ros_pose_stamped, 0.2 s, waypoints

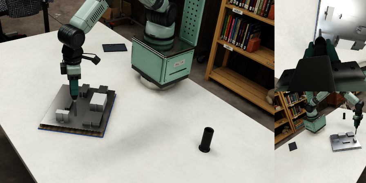R 561 107 975, 0 1 -100, -41 -91 -1, 33. Camera 1040 1032 1687, -54 -62 -57, -78 62 7
pose: {position: {x: 0.5606, y: 0.1073, z: 0.9749}, orientation: {x: -0.978, y: 0.208, z: 0.000, w: 0.004}}
gripper: {position: 0.0330}

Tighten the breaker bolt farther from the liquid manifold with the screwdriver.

pose: {position: {x: 0.5970, y: 0.0641, z: 0.9767}, orientation: {x: -0.899, y: 0.438, z: 0.001, w: 0.001}}
gripper: {position: 0.0000}
